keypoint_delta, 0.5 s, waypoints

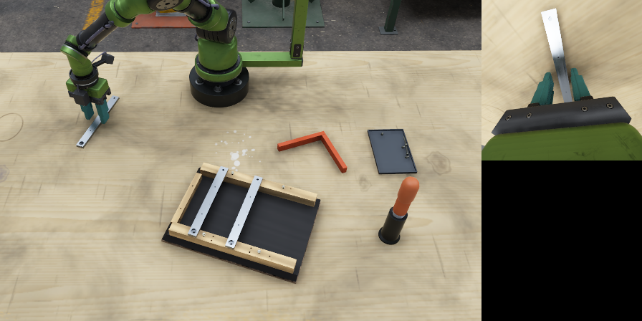R -386 960 963, 0 100 0, 94 0 -33, 36. Camera 983, 0 77 64, 100 0 0

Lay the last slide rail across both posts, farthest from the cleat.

R500511500534499488466499512
